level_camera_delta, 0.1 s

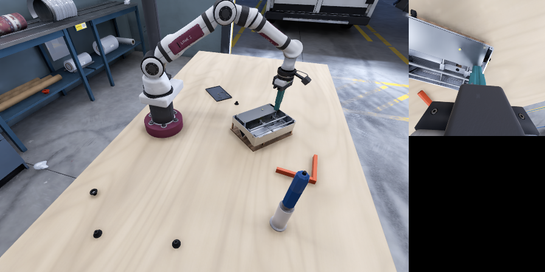R 317 498 754, 0 100 0, 74 0 68, 0. Camera 591, 0 66 75, 100 0 0

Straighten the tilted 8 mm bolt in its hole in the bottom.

R500500500500500500500
